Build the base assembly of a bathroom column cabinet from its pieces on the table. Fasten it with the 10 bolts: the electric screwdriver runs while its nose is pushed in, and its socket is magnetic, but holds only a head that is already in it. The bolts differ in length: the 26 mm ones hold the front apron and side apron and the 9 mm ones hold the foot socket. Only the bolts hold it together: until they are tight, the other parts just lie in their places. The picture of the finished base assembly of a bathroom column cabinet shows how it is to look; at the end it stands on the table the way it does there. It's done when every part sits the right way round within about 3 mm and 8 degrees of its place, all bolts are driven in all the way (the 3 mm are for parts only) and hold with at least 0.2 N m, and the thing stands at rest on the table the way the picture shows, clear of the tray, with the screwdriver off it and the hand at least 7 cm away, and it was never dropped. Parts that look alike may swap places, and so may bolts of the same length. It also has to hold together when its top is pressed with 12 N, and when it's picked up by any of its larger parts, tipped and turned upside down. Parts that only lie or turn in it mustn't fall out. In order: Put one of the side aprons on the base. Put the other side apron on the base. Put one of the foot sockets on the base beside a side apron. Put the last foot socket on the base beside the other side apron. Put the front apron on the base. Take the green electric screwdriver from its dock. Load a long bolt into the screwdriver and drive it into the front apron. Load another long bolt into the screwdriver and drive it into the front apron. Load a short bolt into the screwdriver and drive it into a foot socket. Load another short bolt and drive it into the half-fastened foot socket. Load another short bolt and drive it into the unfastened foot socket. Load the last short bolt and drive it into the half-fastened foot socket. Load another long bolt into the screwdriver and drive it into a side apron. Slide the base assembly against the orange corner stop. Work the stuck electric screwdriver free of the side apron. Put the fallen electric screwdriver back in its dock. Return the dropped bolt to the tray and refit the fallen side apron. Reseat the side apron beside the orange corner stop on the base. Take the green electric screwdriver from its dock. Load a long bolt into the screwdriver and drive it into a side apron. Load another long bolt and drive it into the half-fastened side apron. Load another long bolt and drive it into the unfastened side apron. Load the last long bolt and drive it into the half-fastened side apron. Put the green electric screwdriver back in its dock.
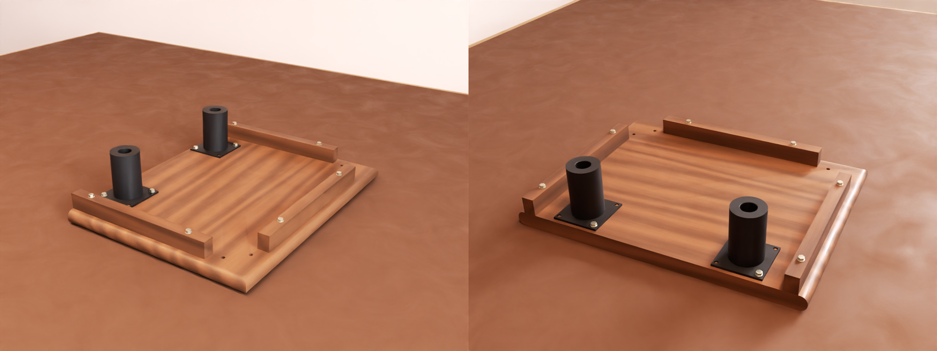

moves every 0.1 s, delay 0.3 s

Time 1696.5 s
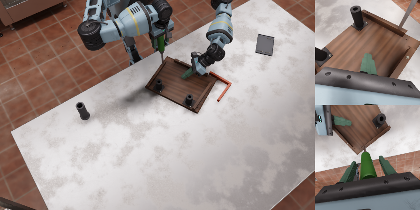C561 R507751473499600501410500456066e436706443 L537794453431569479495525597000e587739538

R500502499500540500500
R501498498500540499500
R501501499500541500500
R500501499500541500500e499495501
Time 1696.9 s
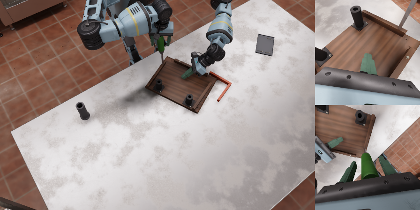C561 R506751472499600501401499517066e436704443 L537794453431569479495525597000e587738538

R501501499500541500500 Le497504500
R501501498500541500500e500496500
R501502499501540500500
R501499498500540500500
